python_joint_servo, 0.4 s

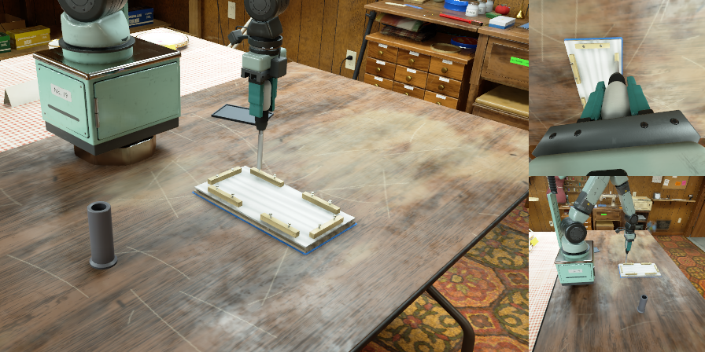R joints -26 30 -3 125 4 25 12, 354 122 177, 0 0 -100, -12 99 0, 35. Camera 1155 -823 655, -57 68 -46, 75 66 5
arm.servo_j([-0.446, 0.522, -0.052, 2.183, 0.070, 0.443, 0.214])
arm.gripper.move(0.035)

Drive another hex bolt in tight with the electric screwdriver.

arm.servo_j([-0.452, 0.529, -0.056, 2.182, 0.066, 0.444, 0.219])
arm.gripper.move(0.025)
